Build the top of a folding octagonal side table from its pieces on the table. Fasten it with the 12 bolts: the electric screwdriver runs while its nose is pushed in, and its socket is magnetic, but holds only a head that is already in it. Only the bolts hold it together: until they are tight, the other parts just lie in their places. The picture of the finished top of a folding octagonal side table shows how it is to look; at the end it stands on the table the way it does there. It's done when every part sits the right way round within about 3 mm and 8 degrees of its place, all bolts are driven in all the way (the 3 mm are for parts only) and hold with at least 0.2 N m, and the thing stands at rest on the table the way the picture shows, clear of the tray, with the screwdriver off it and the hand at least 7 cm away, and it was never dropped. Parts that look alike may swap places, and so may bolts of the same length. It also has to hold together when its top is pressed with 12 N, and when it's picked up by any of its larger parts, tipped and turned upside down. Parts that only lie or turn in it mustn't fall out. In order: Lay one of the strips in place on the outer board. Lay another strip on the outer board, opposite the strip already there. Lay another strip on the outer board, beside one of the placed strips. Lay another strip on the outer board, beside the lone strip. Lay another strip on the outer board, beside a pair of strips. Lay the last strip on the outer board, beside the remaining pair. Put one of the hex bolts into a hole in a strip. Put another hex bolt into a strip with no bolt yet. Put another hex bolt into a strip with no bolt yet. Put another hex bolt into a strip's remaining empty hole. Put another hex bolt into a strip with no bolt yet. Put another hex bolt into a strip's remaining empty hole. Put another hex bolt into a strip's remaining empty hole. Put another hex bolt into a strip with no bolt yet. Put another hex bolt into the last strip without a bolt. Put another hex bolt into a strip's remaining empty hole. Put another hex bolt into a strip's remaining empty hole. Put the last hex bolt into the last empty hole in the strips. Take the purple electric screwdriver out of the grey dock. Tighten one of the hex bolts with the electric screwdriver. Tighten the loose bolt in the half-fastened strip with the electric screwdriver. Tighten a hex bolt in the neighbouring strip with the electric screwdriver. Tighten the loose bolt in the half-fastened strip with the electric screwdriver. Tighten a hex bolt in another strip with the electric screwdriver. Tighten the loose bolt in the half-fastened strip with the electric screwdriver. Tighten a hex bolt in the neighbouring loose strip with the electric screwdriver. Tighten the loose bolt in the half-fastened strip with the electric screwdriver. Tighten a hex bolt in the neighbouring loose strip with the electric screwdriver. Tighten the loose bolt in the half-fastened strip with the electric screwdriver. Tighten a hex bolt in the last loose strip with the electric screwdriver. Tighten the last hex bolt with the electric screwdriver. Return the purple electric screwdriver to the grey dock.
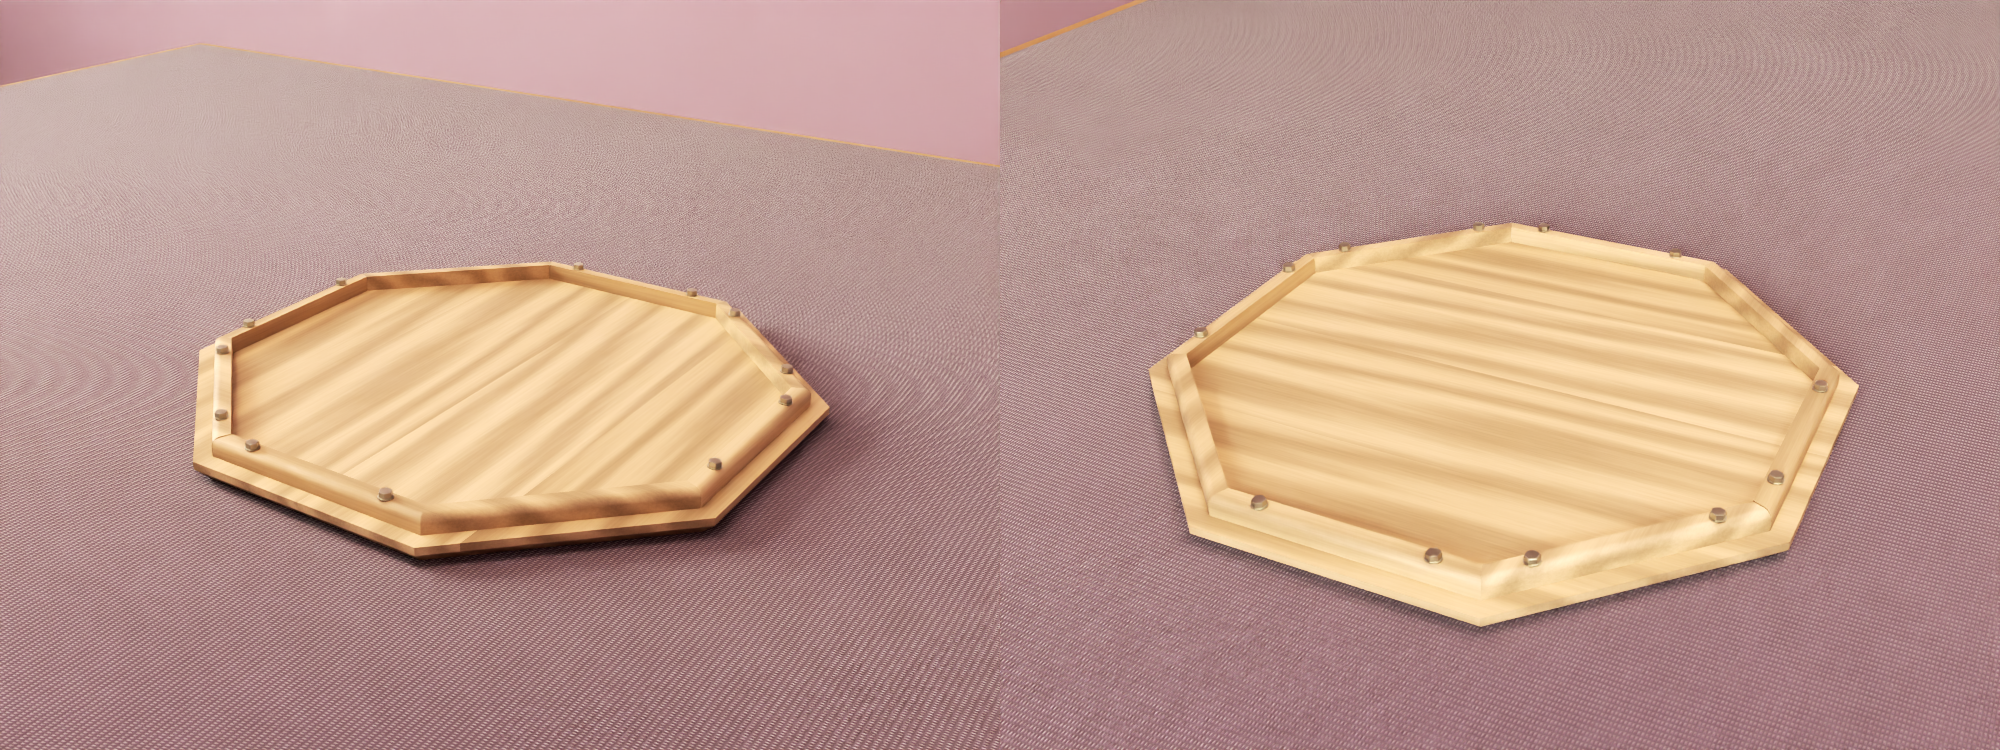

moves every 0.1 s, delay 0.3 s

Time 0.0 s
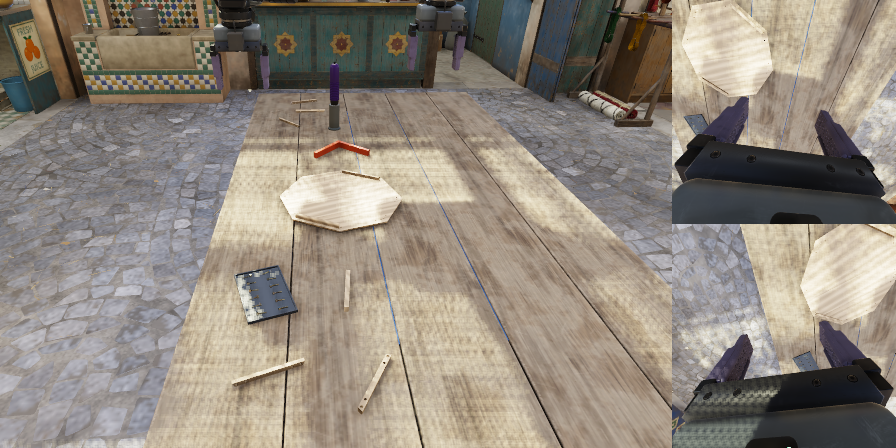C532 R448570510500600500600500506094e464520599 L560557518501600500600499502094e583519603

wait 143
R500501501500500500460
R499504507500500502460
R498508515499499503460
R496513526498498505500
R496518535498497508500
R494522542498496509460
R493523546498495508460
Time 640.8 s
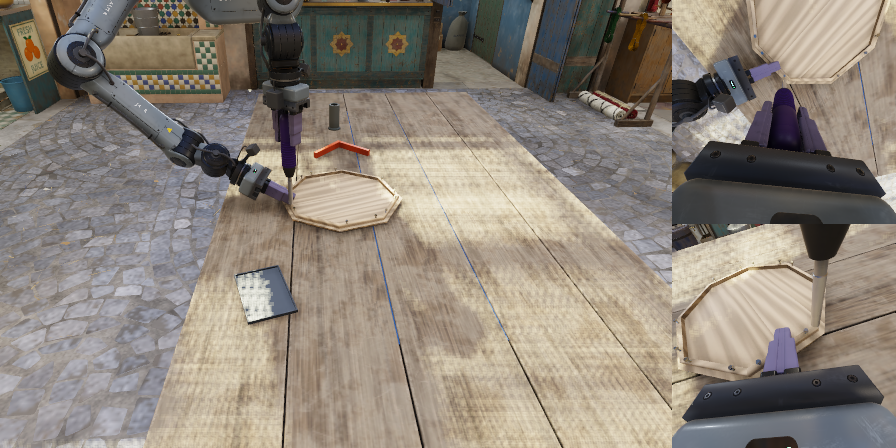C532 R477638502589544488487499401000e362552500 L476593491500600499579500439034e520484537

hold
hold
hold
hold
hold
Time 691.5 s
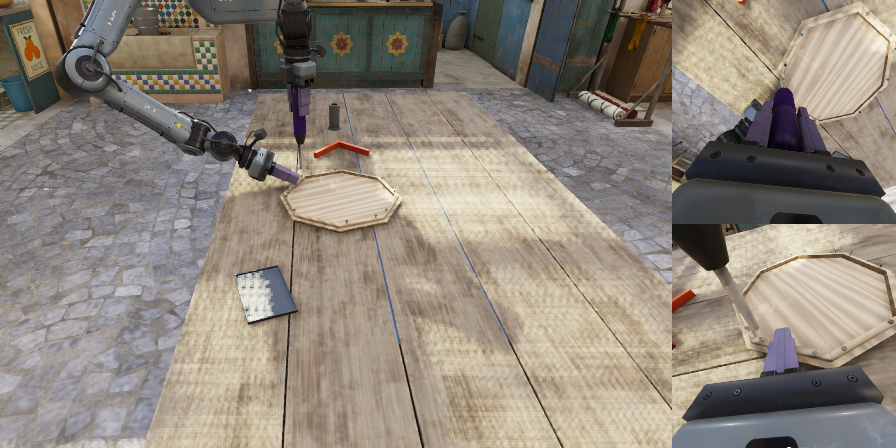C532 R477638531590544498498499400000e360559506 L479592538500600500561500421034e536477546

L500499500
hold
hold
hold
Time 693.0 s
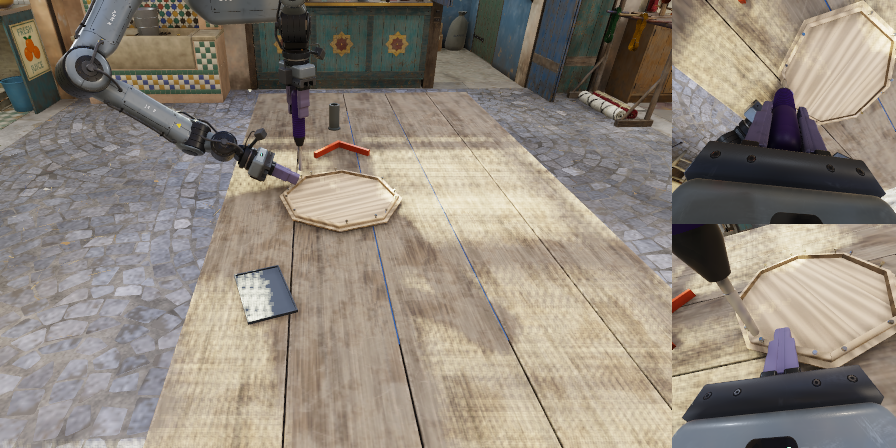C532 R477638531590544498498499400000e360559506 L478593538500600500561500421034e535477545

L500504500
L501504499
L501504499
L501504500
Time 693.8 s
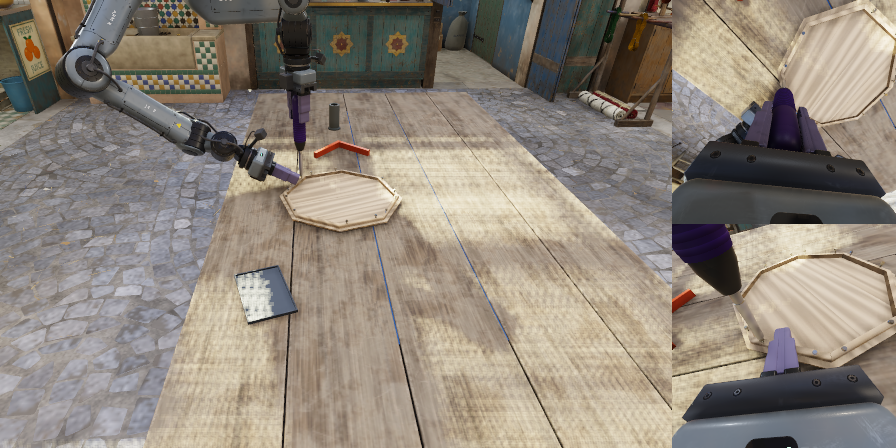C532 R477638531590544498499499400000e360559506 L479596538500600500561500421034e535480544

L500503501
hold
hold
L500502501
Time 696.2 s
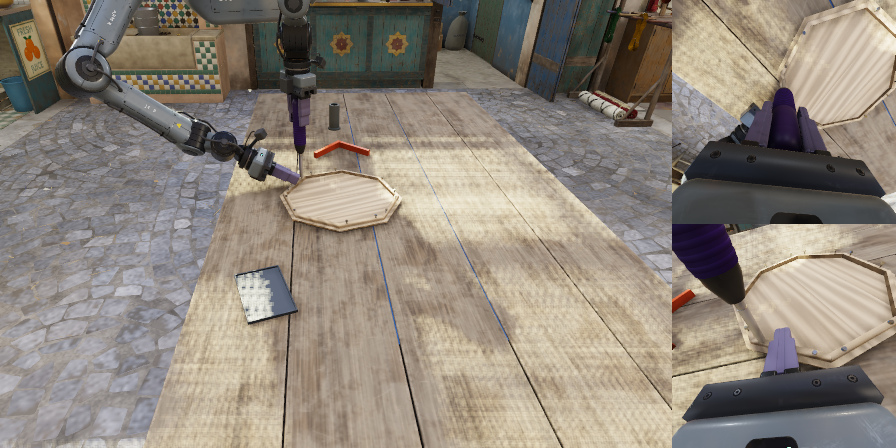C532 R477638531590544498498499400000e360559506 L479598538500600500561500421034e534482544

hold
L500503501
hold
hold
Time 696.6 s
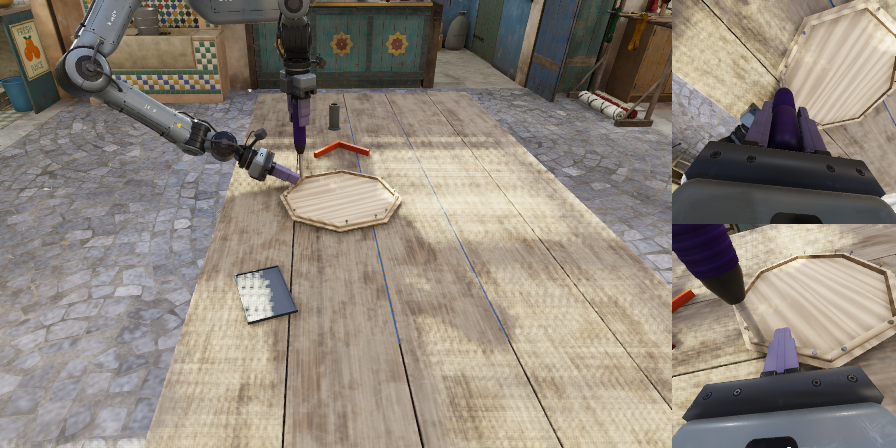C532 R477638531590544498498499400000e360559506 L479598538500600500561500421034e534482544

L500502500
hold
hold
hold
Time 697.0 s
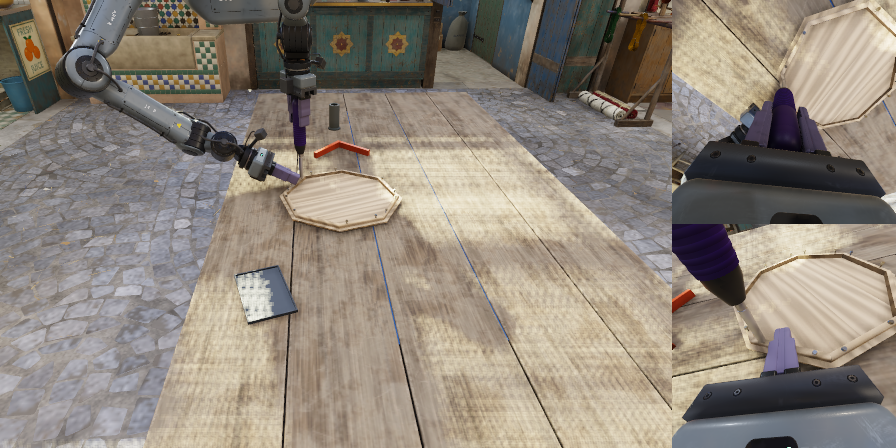C532 R477638531590544498498499400000e360559506 L479599538500600499561500421034e534482543

L500503501
hold
L499503500
hold
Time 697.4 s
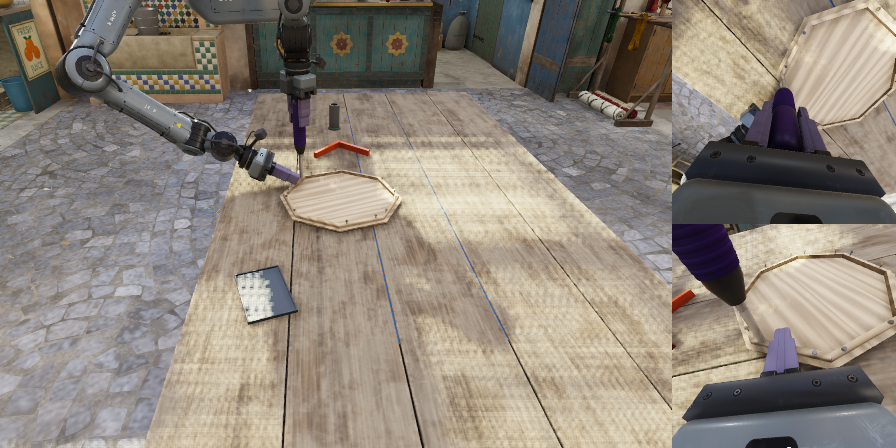C532 R477638531590544498498499400000e360559506 L479599538500600500561500421034e534482543

R498505501
hold
hold
hold
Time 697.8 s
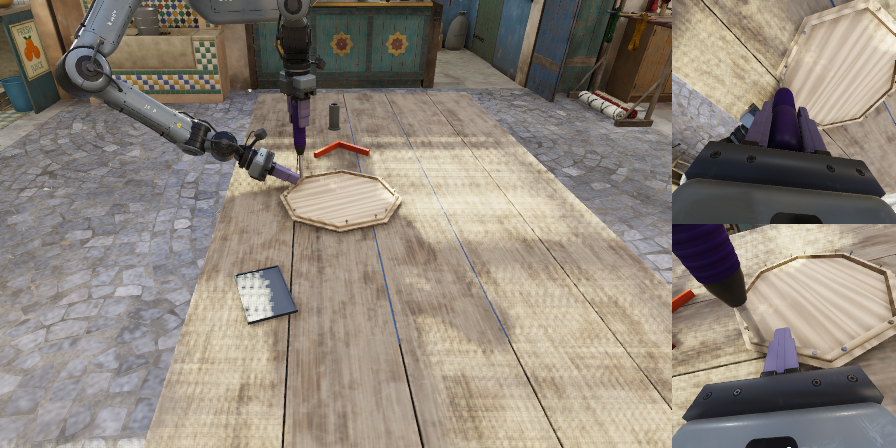C532 R477638531590544498498499400000e360559506 L479599538500600500561500421034e534482543

hold
hold
hold
L500503501
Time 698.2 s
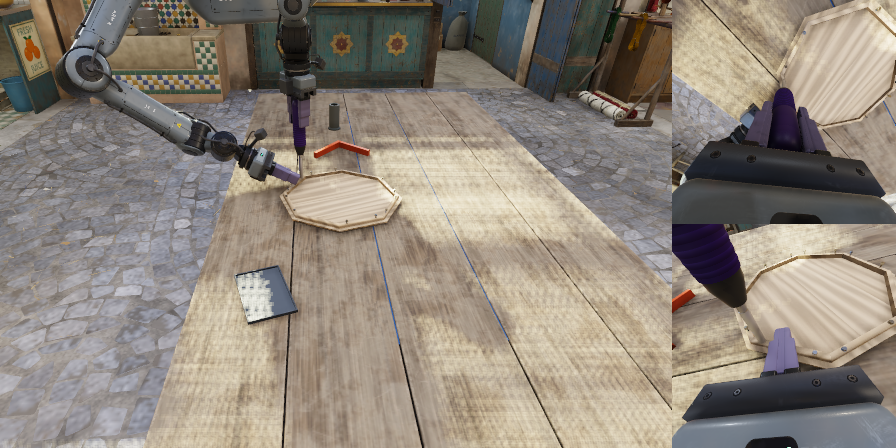C532 R478638531590544498498499400000e360559506 L479599538500600500561500421034e534482543

hold
hold
L500503500
hold
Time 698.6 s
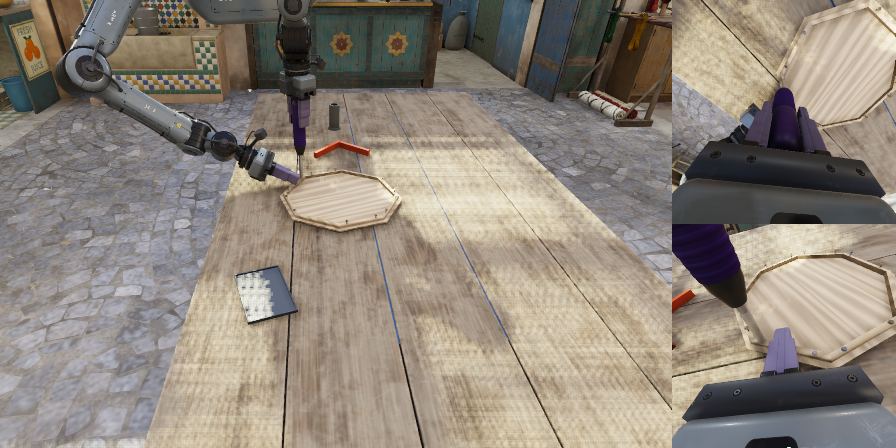C532 R478638531590544498498499400000e360559506 L479599538500600500561500421034e534482543

hold
hold
hold
hold
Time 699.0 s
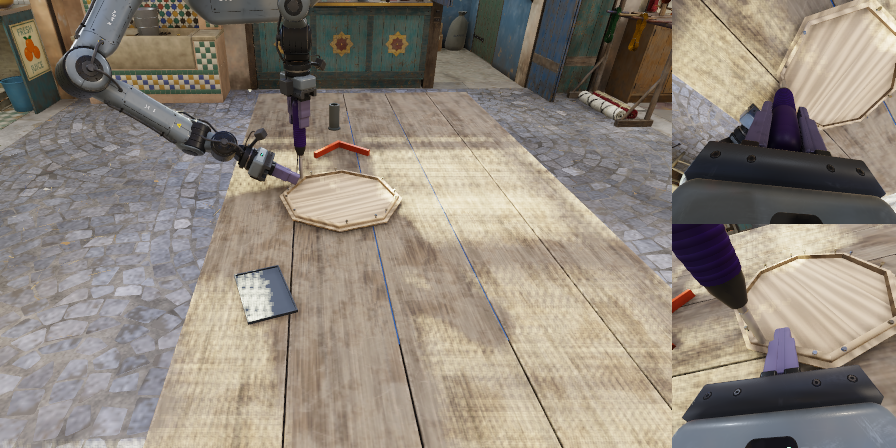C532 R478638531590544498498499400000e360559506 L479600538500600500561500421034e534483543

hold
hold
L500503500
hold
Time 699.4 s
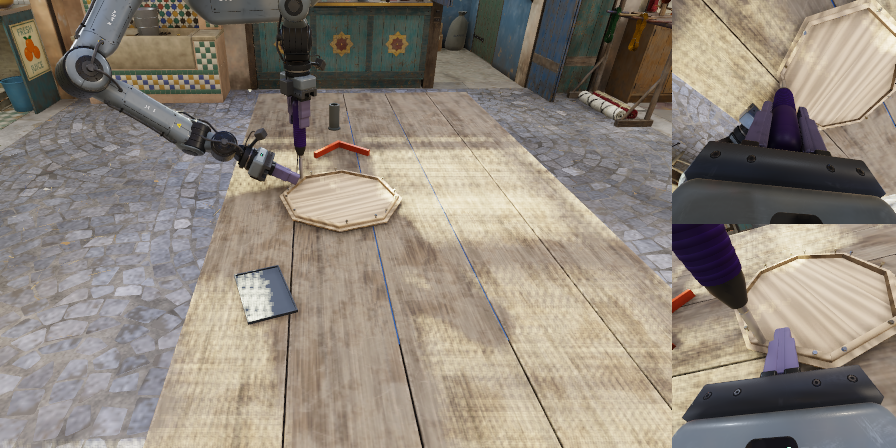C532 R478638531590544498498499400000e360559506 L479600538500600500562500422034e534483543

hold
L500503501
hold
hold
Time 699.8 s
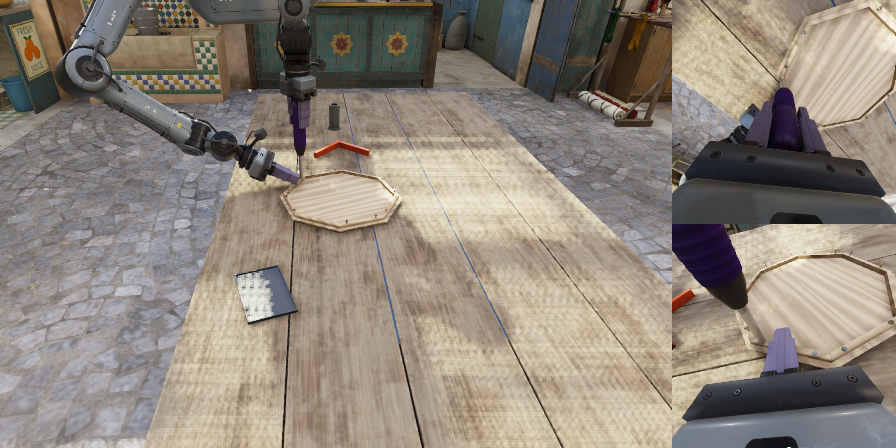C532 R478638531590544498498499400000e360559506 L479600538500600500561500421034e534483543

hold
L501503500
hold
hold
L500504500
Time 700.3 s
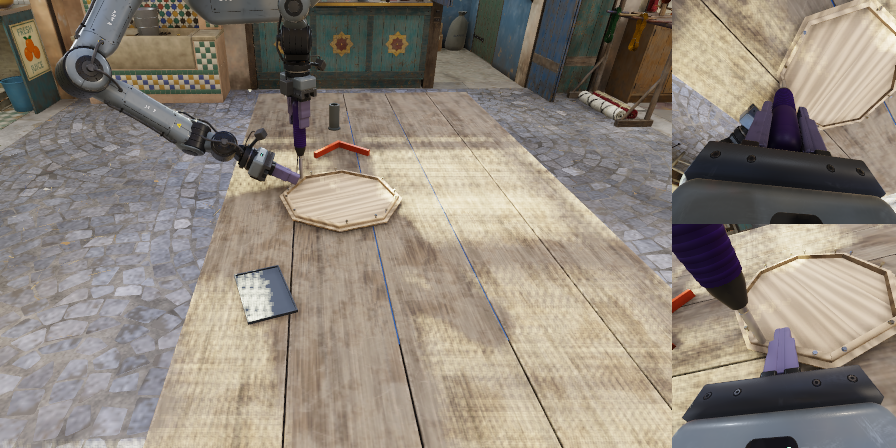C532 R478638531590544498498499400000e360559506 L479600538500600499561500421034e534483543

hold
L500499501500500500500
hold
hold
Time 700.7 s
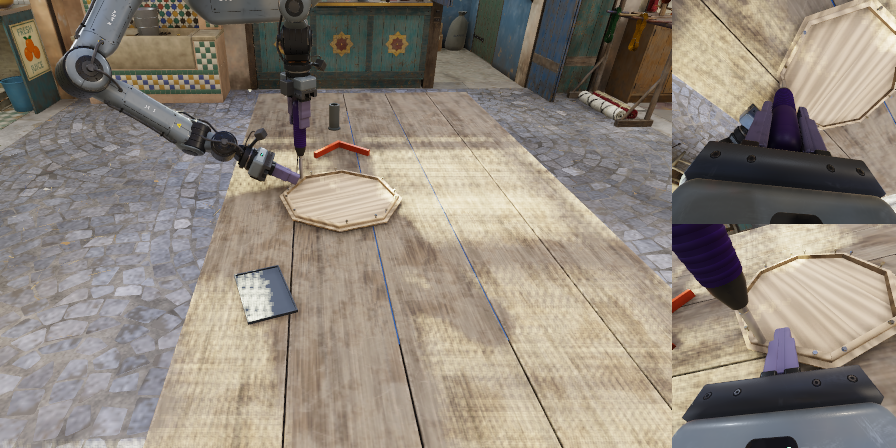C532 R478638531590544498498499400000e360559506 L479600538499600500561500421034e534483543

hold
hold
hold
hold
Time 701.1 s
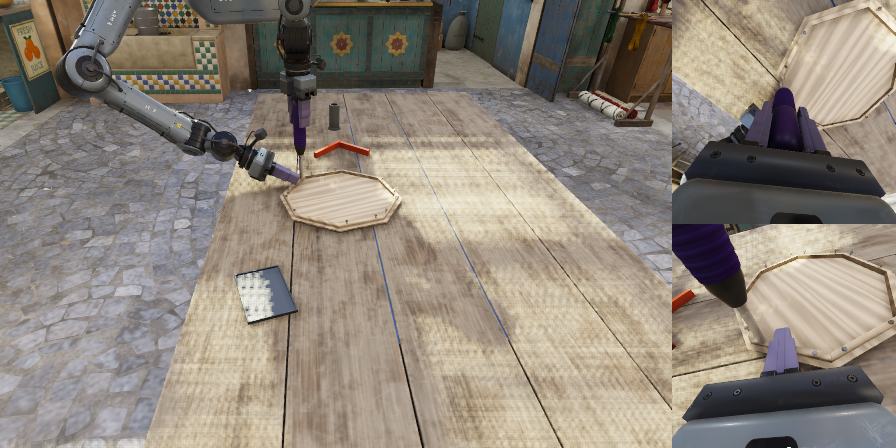C532 R478638531590544498498499400000e360559506 L479599538499600499561500421034e535483543

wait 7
L500501500
L500500500
L500498501
L500494501
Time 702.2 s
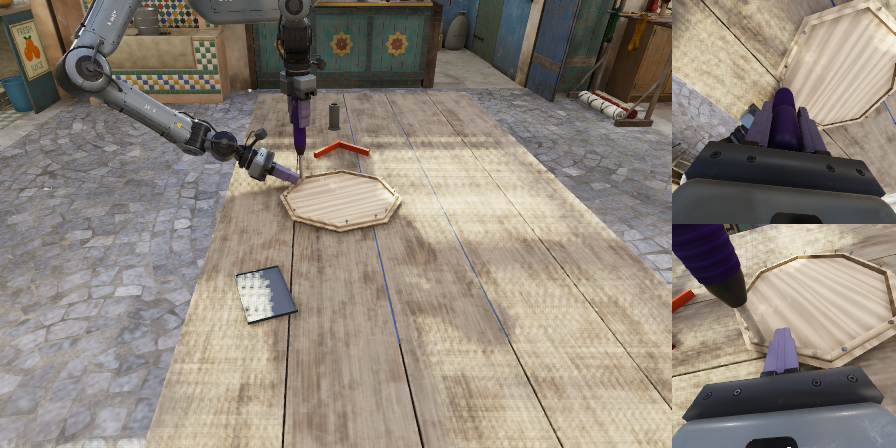C532 R478638531590544498498499400000e360559506 L479599538499600499561500421034e535483543

L500491501
L500489499
L502490496500499500500
L506492486500497500500
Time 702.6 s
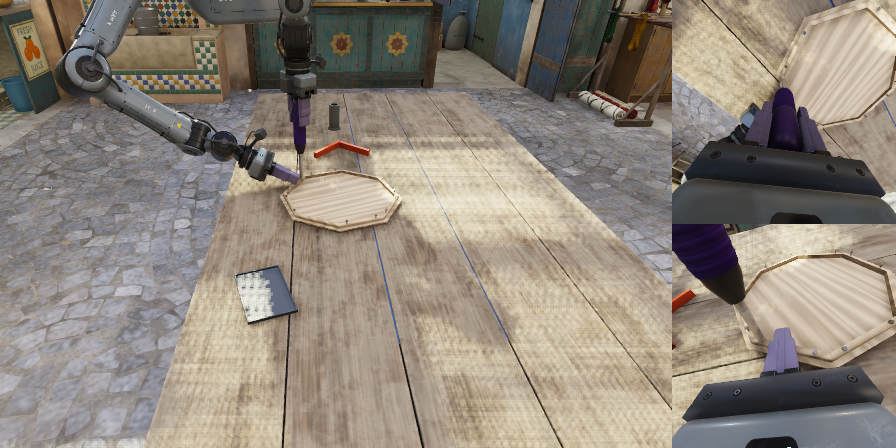C532 R477638531590544498498499400000e360559506 L479598538499600499561500421034e535482544

L511495476500494500500
R499501500 L517497465500491500500e507498505
R500497499 L521499457499490500500
R505491492500503501500 L523499453499489500500
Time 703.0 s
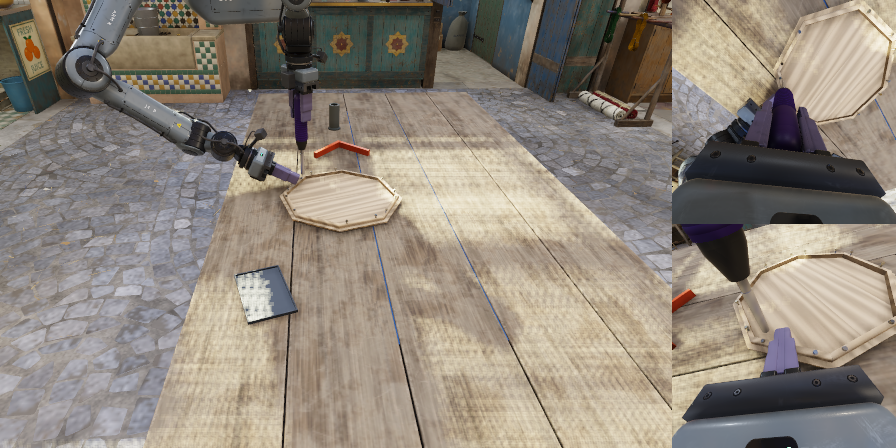C532 R477638531590544498498499400000e360559506 L481594534499600500564500423034e536479546

R514485484500507501500 L523499452500488499500e500503499
R525487475500511501500 L523499451500489499500
R532491467500515500500 L524499451499489500500
R537494463500517499500 L525499453499488500500e493507494
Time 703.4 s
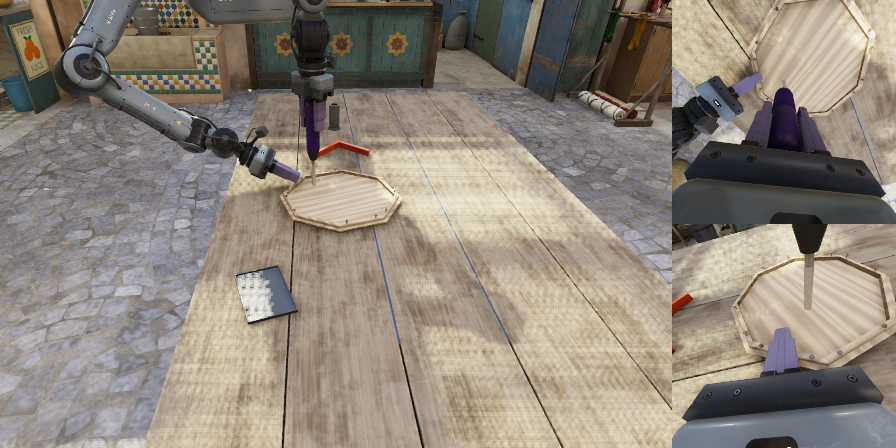C532 R479635528589545495495499400000e360558506 L490594515500600500575500434034e540480547

R538497461501518500500 L524499453499489500500
R537498460500518500500 L521498454499490500500
R537499461500518500500e539512508 L520498459499490499500e490518490
R537501462500519501500 L515499470499492499500
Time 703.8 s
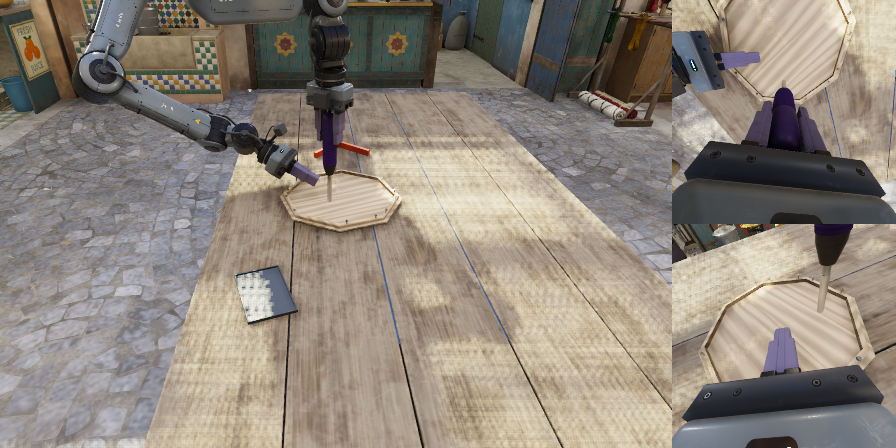C532 R494632513586545475473500404000e368562506 L501594494500600500586500449034e538483545

R536502462500519501500 L510499482499495500500
R534504464500518500500 L505499491
R531505466500516500500 L502499496500499500500
R522504475500511500500
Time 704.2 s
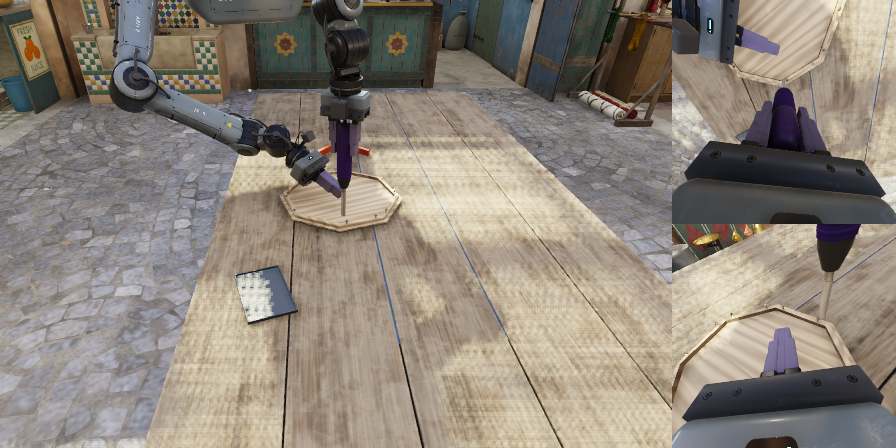C532 R510632495575546452447500415000e385567509 L509594478500600499592499460034e533490541

R513502484500507500500
R505502491500504501500
R502501496
R501500498499501500500
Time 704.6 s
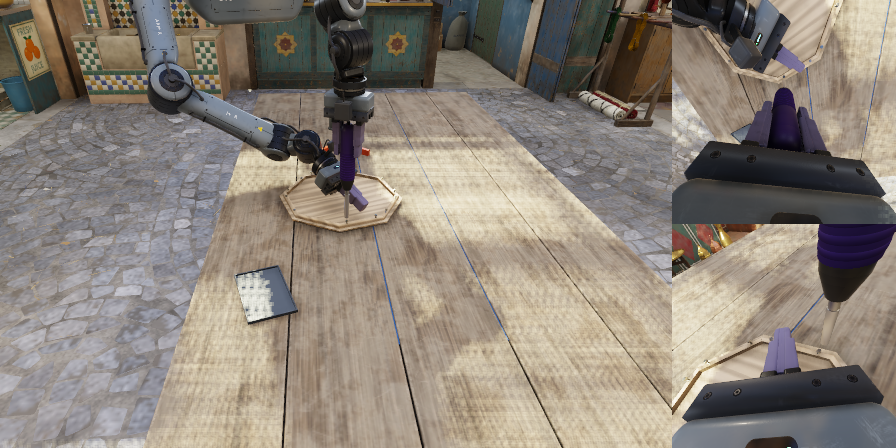C532 R522633482564546438431500428000e403570516 L510594477500600499592499462034e532490540

hold
hold
hold
hold
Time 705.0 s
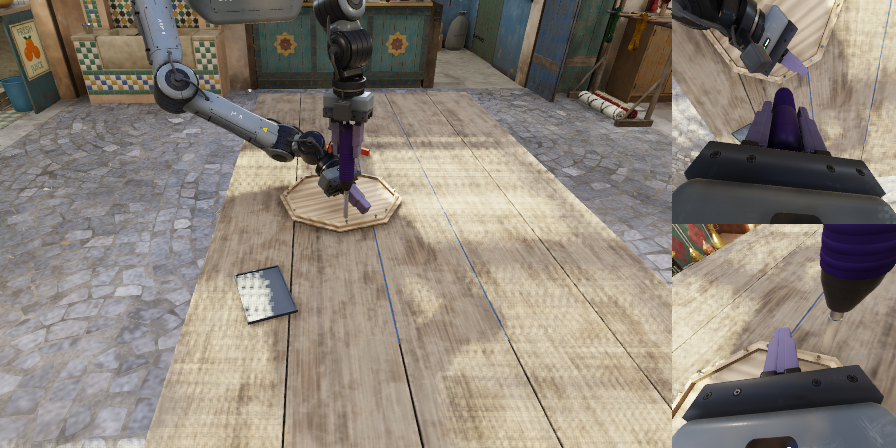C532 R523633480562546436428499430000e407570517 L510594477500600499592499462034e532490540

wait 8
R500502500
R499504500
R499506500
R498507500
R498507500
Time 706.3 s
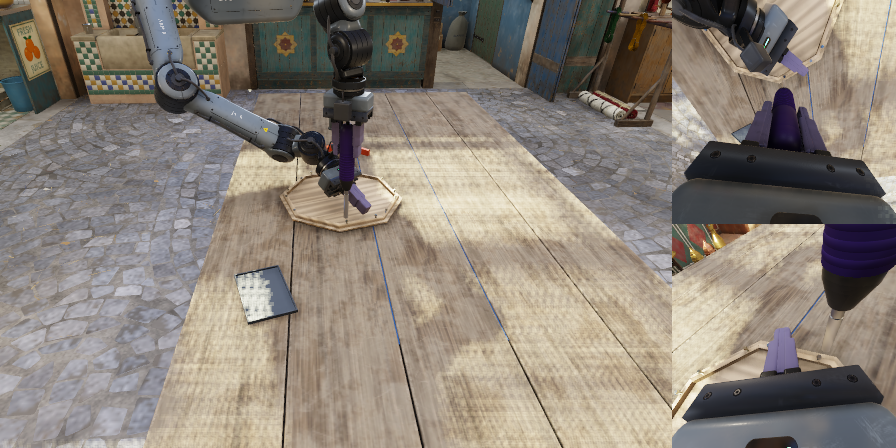C532 R523634480562546436428499430000e407570518 L510594477500600499592499462034e532490540

R498506500
R499504500
R499503500
R499503499
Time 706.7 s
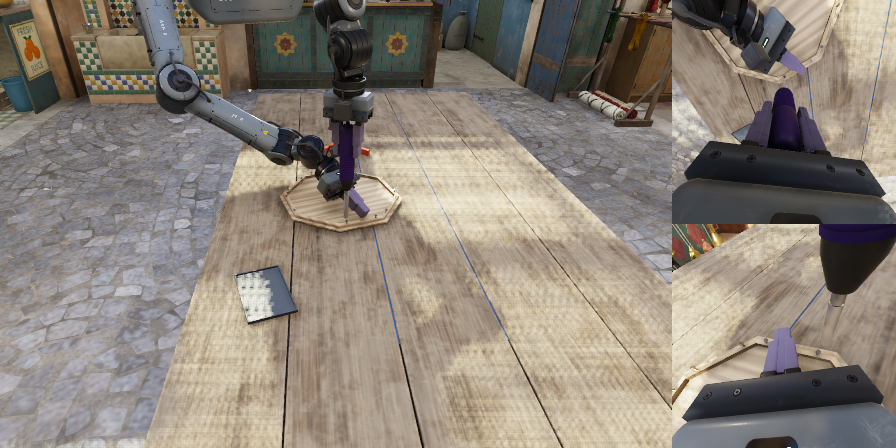C532 R522637481562546436428499430000e407571519 L510594477500600499592499462034e532490540

R498504499
hold
hold
R498504501
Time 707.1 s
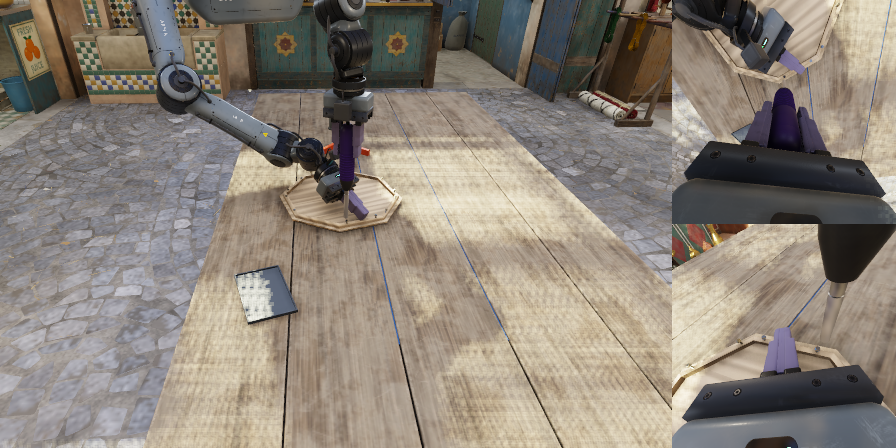C532 R521638481562545436428500430000e408572520 L510594477500600499592499462034e532490540

hold
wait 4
R498505501
hold
hold
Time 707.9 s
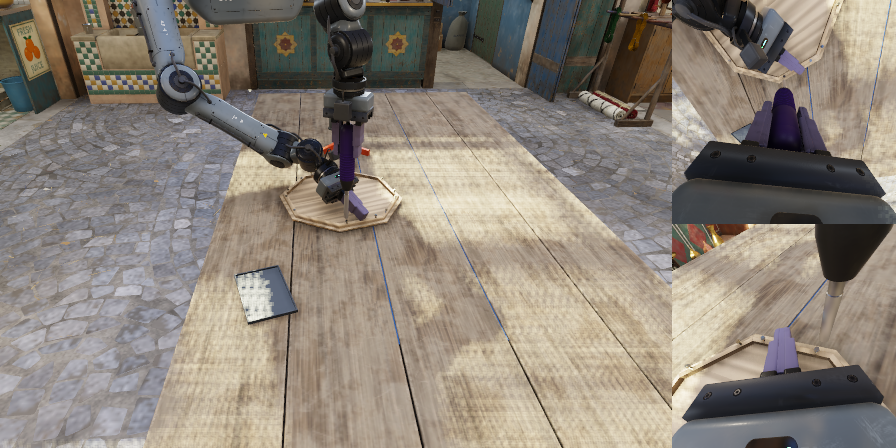C532 R521638480562545436428500430000e407572520 L510594477500600499592499462034e532491540

hold
hold
hold
hold
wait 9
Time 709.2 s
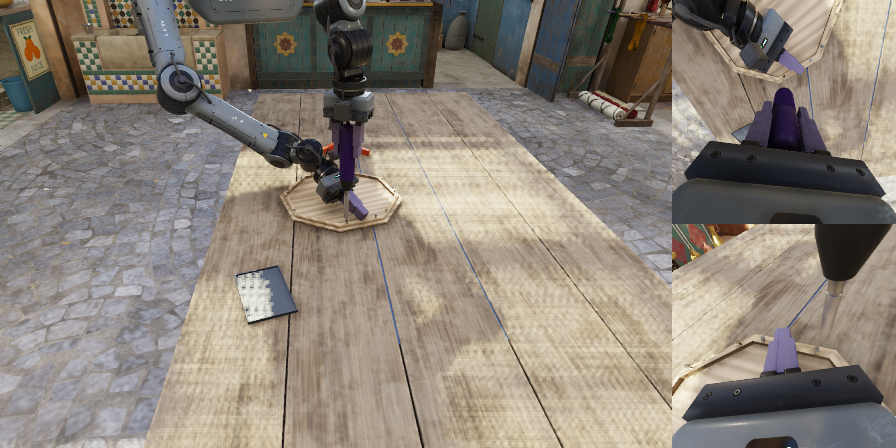C532 R521638480562544436428500430000e407572520 L510594477500600499592499462034e532490540

hold
hold
hold
L500500501
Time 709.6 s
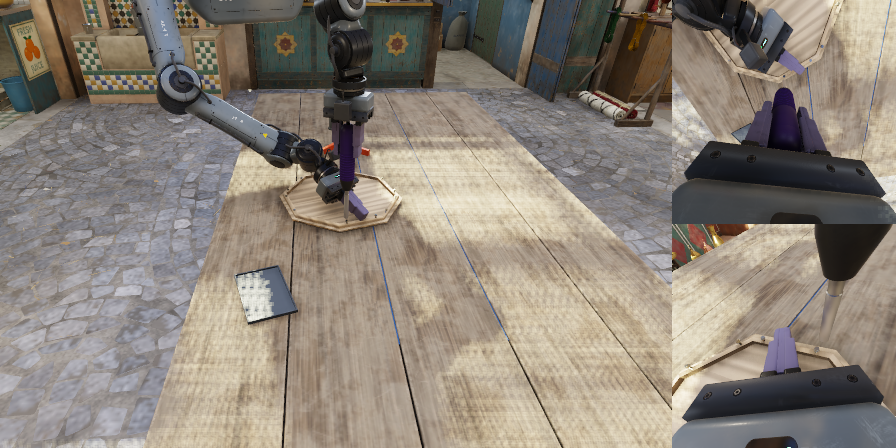C532 R521638480562544436428500430000e407572520 L510594477500600499592499462034e532490540

L500502503
L500503504
L500503505
L501503505
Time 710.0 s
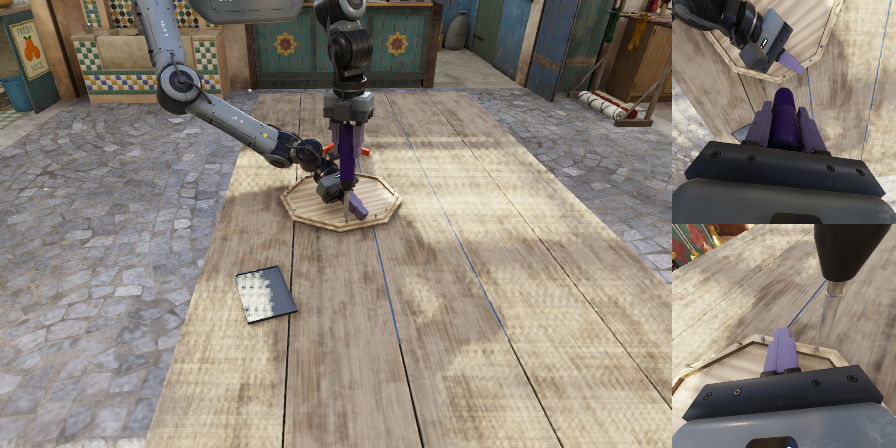C532 R521638480562544436428500430000e407572520 L510594477500600499592499462034e532491540

L501503504
L501503502
L500503501
L500502500
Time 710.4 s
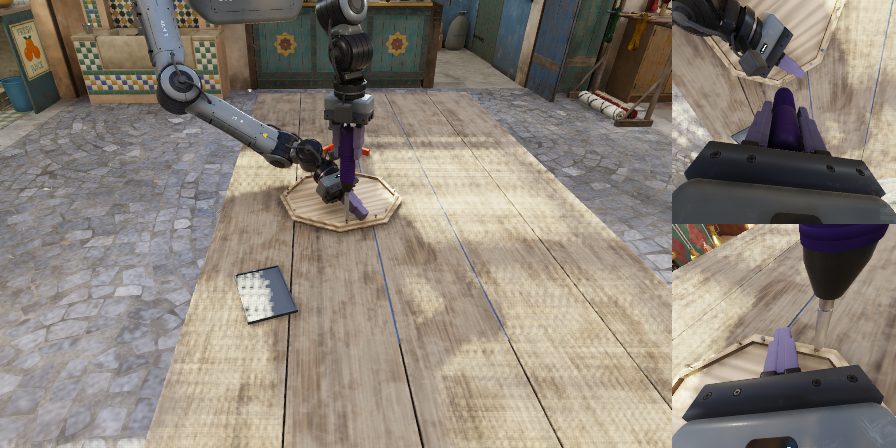C532 R521638480562544436428500430000e407572520 L510596479500600499592499462034e534491541

L499501500
L499502501
L499503501
L500503501
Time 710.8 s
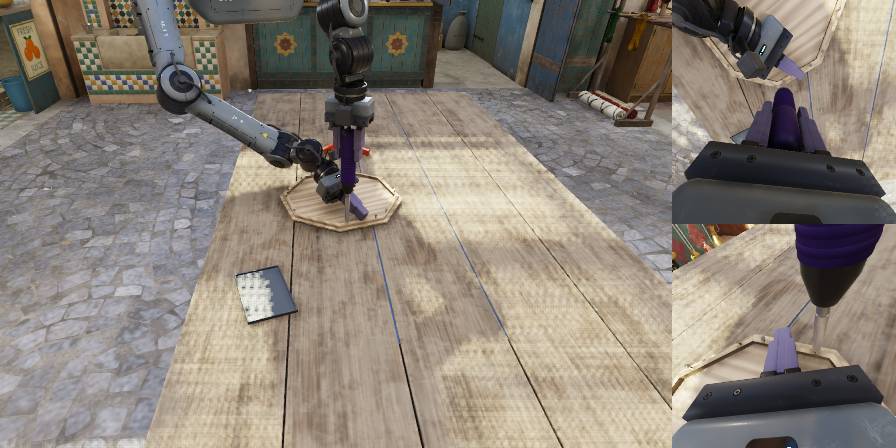C532 R521638480562544436428500430000e407572520 L511597479500600499592499462034e534492541

L500503501
L500503502
L499504502
hold
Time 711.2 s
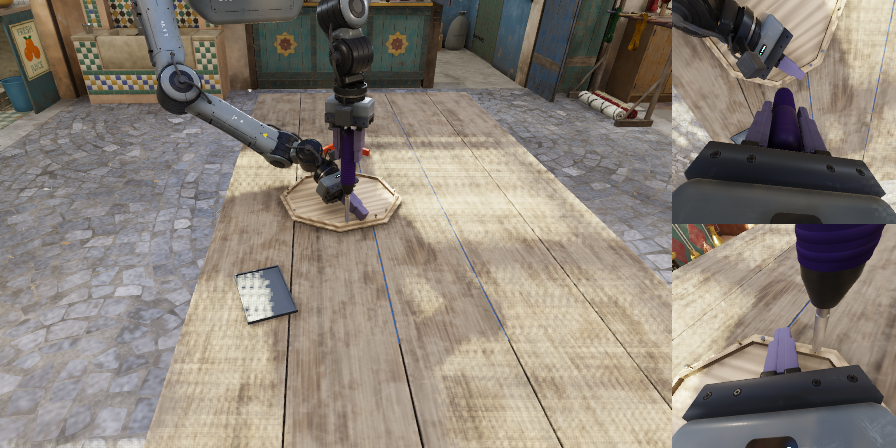C532 R521638480562545436428500430000e407572520 L511597479500600499592499462034e534492541

hold
L500503501
hold
hold
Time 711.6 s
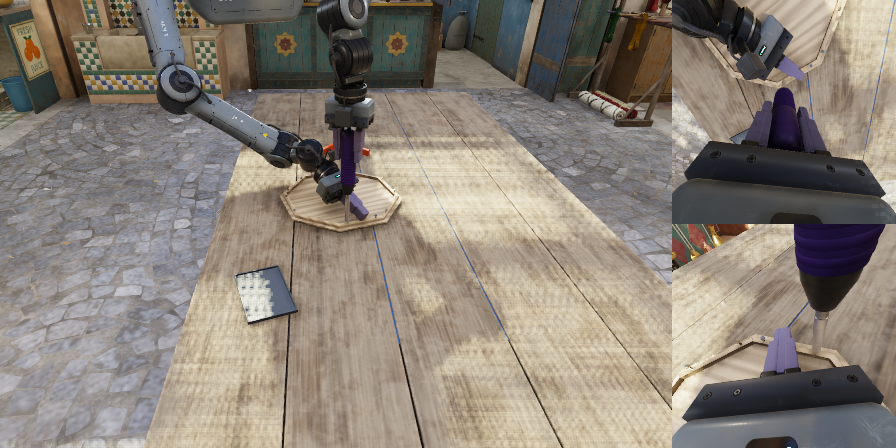C532 R521638480562544436428500430000e407572520 L511598479500600499592499462034e534493541

hold
L500503501
hold
L499503501
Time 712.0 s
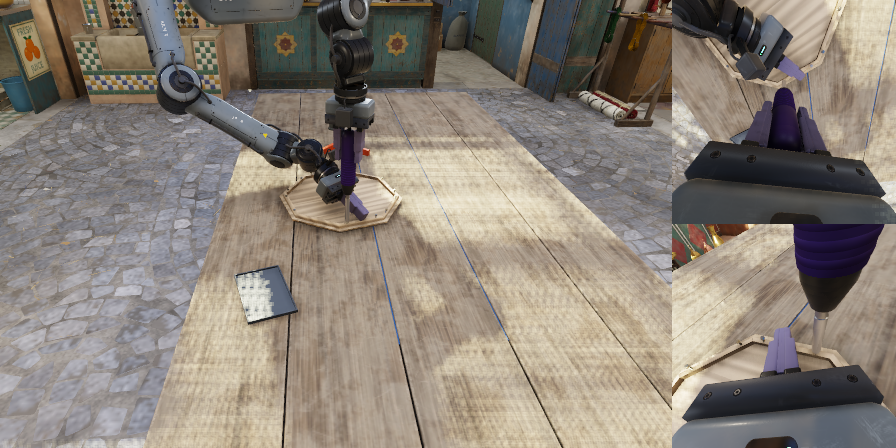C532 R521638480562544436428500430000e407572520 L511598479500600499592500462034e534493541

hold
hold
L500504501
hold
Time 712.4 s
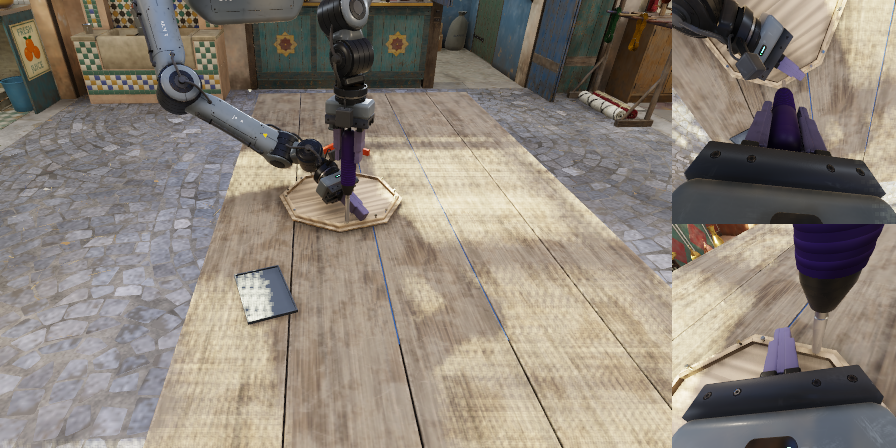C532 R521638480562544436428500430000e407572520 L511598479500600499592500462034e534493541

hold
hold
hold
L500504501
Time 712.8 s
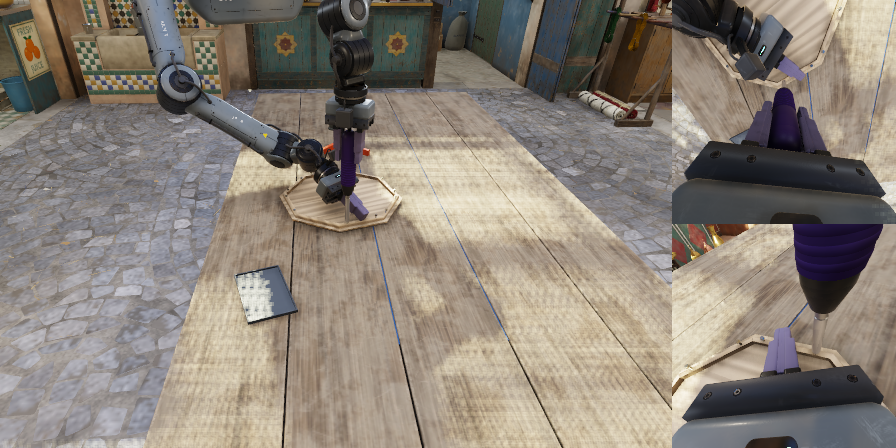C532 R521638480562544436428500430000e407572520 L511598479500600499592500462034e534493541

hold
hold
hold
hold
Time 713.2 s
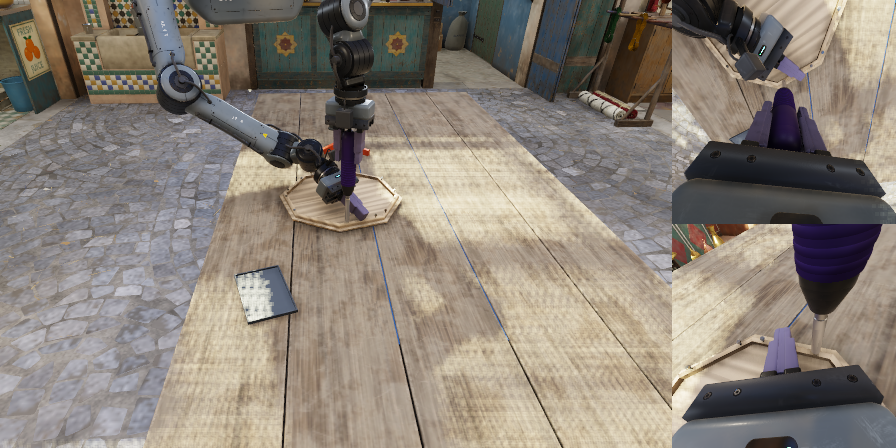C532 R521638480562544436428500430000e407572520 L511598479500600499592500462034e534493541

hold
L500504501
hold
hold
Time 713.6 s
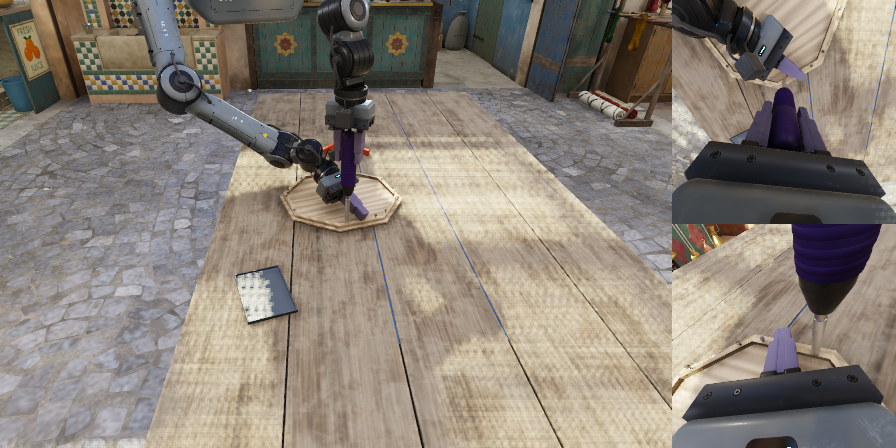C532 R521638480562544436428500430000e407572520 L511598479500600499592500462034e534493541

hold
L499504501
hold
hold
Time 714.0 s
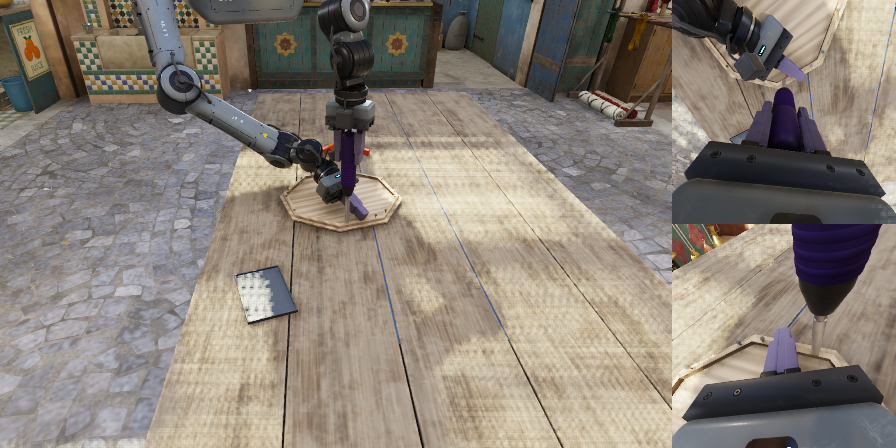C532 R521638480562544436428500430000e407572520 L511599479500600499592500462034e534493541

L500503501
hold
hold
hold
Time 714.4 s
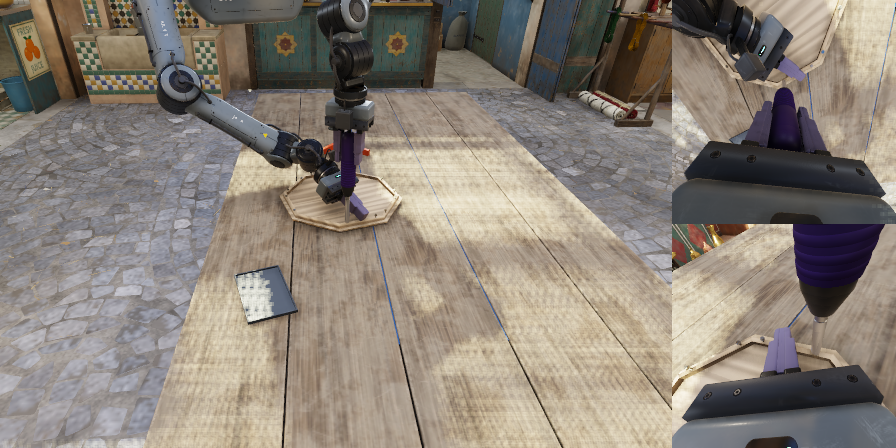C532 R521638480562545436428500430000e407572520 L511599479500600499592500462034e534494541

hold
hold
hold
hold
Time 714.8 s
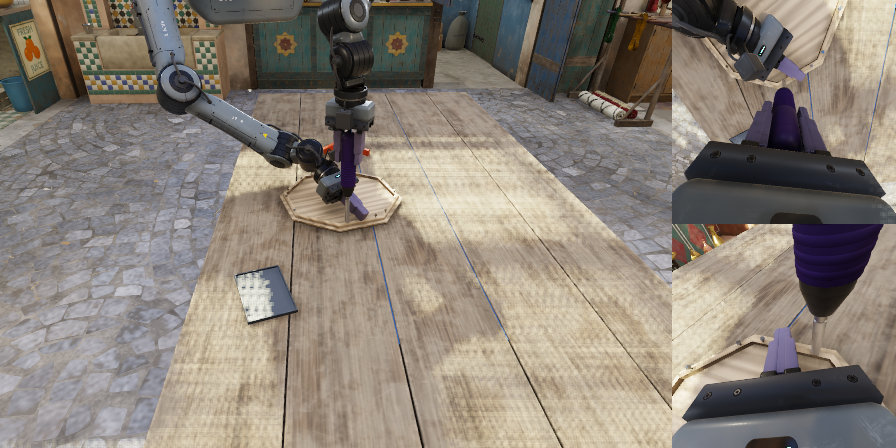C532 R521638480562544436428500430000e407572520 L511599479500600499592500462034e534494541

hold
hold
hold
hold
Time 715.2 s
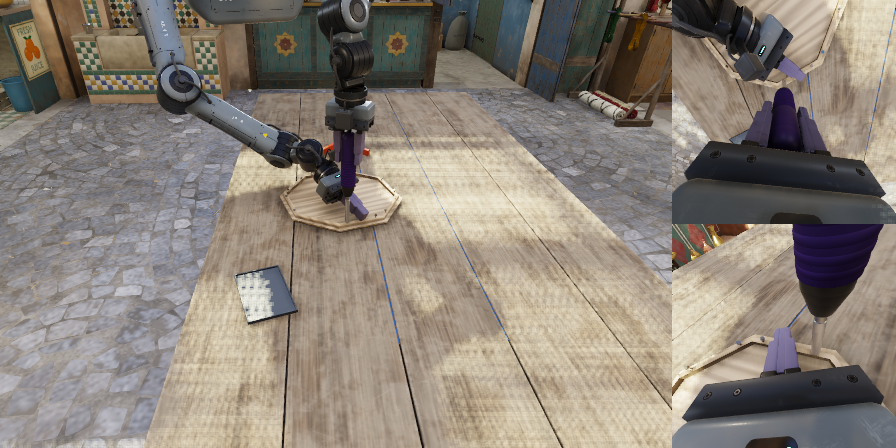C532 R521638480562545436428500430000e407572520 L511599479500600499592500462034e534494541

L499503501
hold
hold
hold
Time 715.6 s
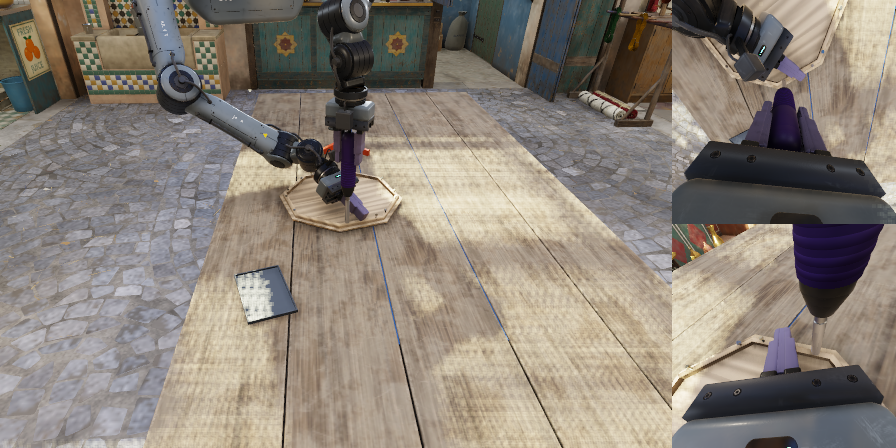C532 R521638480562545436428500430000e407572520 L511599479500600499592500462034e534494541

hold
hold
L499503500
hold
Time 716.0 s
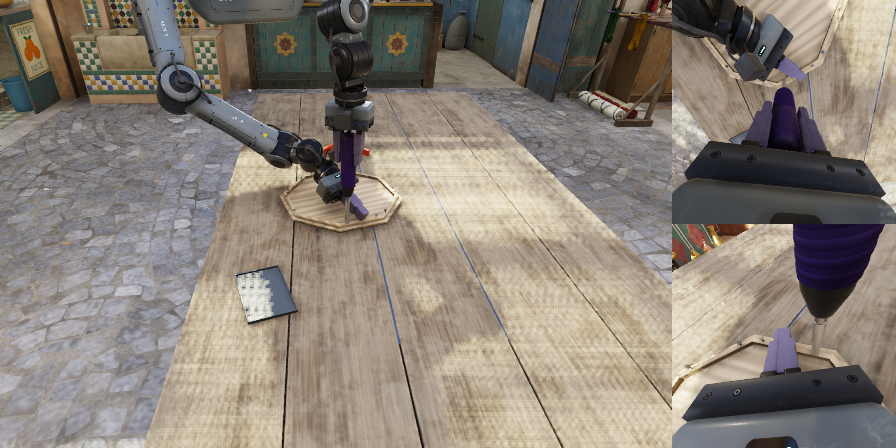C532 R521638480562544436428500430000e407572520 L511599479500600499592499462034e534494541

hold
L500503501
hold
L500504501
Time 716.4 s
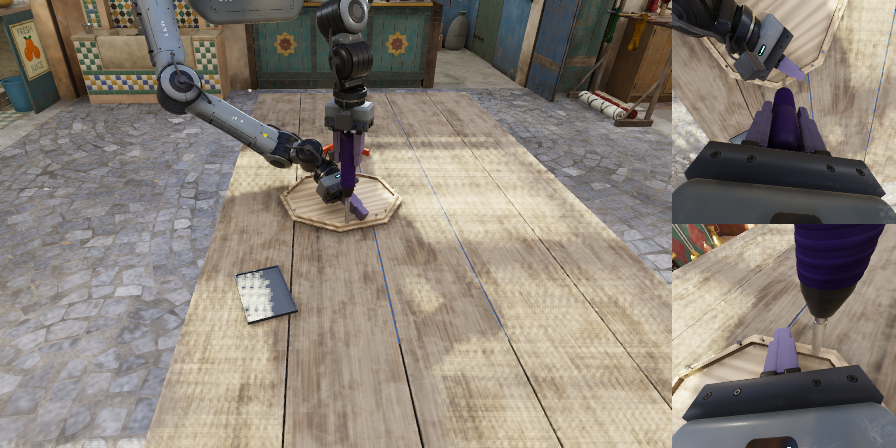C532 R521638480562544436428500430000e407572520 L511599479500600499592499462034e533494540

hold
hold
hold
hold
